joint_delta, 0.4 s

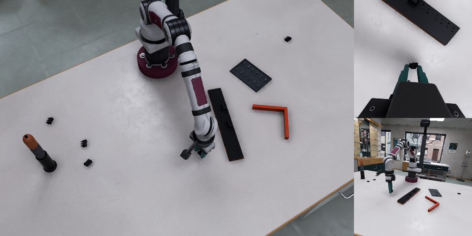R joints 11 55 74 -18 68 -131, 462 -81 46, -12 5 -99, 98 18 -11, 22. Camera 888 -409 1184, -44 25 -86, 50 86 -1

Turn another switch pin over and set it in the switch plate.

R370482554276439679497
